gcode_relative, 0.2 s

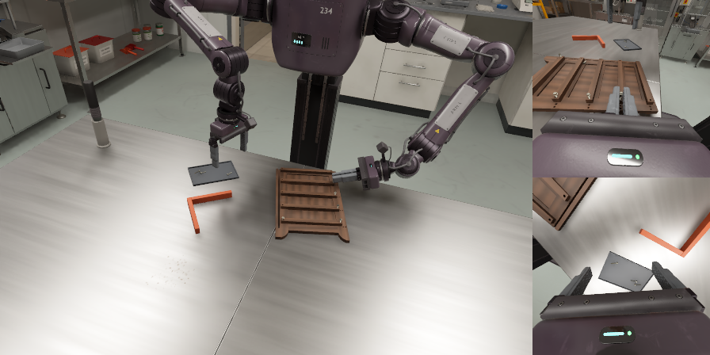R 454 -142 860, 0 -1 -100, 94 -35 0, 110. L 359 174 800, 24 -92 -30, -97 -25 0, 6. Base. Camera 1314 248 1490, -76 -24 -60, -33 94 4

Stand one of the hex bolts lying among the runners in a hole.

T2 G91 G1 X0.4 Y-0.5 Z-0.8 A0.0 B0.0 C0.0 S16.1
